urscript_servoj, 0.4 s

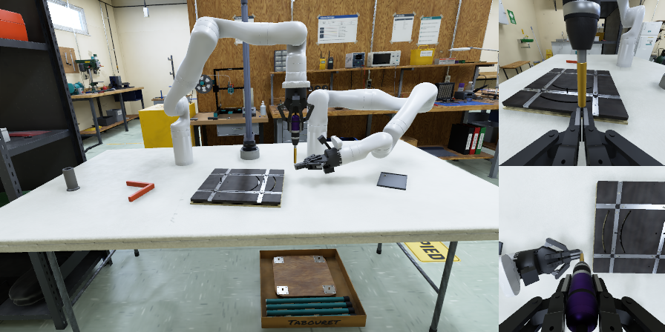R joints 40 51 -53 57 39 86 91, 356 184 229, 0 0 -100, -13 -99 0, 31. L joints -71 90 -55 120 0 37 122, 356 208 71, 1 -97 -22, -100 -1 0, 2. Camera 1373 41 430, -94 -3 -33, -2 100 -4
servoj([0.6932, 0.8961, -0.9210, 1.0014, 0.6755, 1.5058, 1.5827]) # right
rq_move(163) # right
servoj([-1.2376, 1.5746, -0.9648, 2.0902, 0.0073, 0.6466, 2.1328]) # left
rq_move(250) # left

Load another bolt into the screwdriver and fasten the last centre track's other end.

servoj([0.6894, 0.9009, -0.9408, 0.9986, 0.6921, 1.5157, 1.6953]) # right
rq_move(192) # right
servoj([-1.2393, 1.5768, -0.9668, 2.0896, 0.0057, 0.6514, 2.1339]) # left
rq_move(255) # left
